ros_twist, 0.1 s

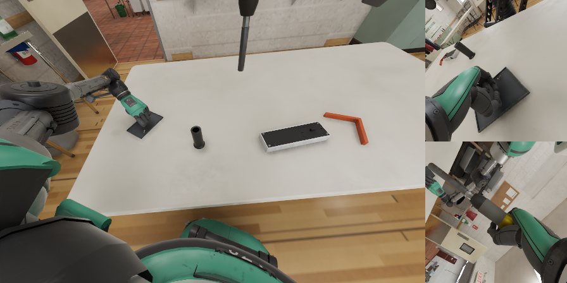R 447 124 512, 57 82 -8, -82 56 -7, 0, tips 35 61 104, 20 35 71, 5 35 71, -9 31 66, -22 29 64. L 444 509 5, -3 -5 -100, 34 94 -6, 0, tips 17 -38 106, 20 -51 108, 7 -44 70, -10 -41 62, -22 -39 57. Base. Head 20 46. Camera 145 28 488, 52 24 -82, 34 -94 -6

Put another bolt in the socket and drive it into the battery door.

right_twist: {linear: {x: 0.000, y: 0.000, z: 0.000}, angular: {x: 0.00, y: 0.00, z: 0.00}}
right_gripper: {position: 0.000}
right_thumb: {thumb_x: 0.000, thumb_y: 0.000, thumb_z: 0.000}
right_index: {index_x: 0.000, index_y: 0.000, index_z: 0.000}
right_middle: {middle_x: 0.000, middle_y: 0.000, middle_z: 0.000}
right_ring: {ring_x: 0.000, ring_y: 0.000, ring_z: 0.000}
right_little: {little_x: 0.000, little_y: 0.000, little_z: 0.000}
left_twist: {linear: {x: -0.003, y: 0.001, z: -0.008}, angular: {x: 0.00, y: 0.00, z: 0.00}}
left_gripper: {position: 0.000}
left_thumb: {thumb_x: 0.000, thumb_y: 0.000, thumb_z: 0.000}
left_index: {index_x: 0.000, index_y: 0.000, index_z: 0.000}
left_middle: {middle_x: 0.000, middle_y: 0.000, middle_z: 0.000}
left_ring: {ring_x: 0.000, ring_y: 0.000, ring_z: 0.000}
left_little: {little_x: 0.000, little_y: 0.000, little_z: 0.000}
cmd_vel: {linear: {x: 0.000, y: 0.000}, angular: {z: 0.00}}
head: {pan: 0.00, tilt: 0.00}
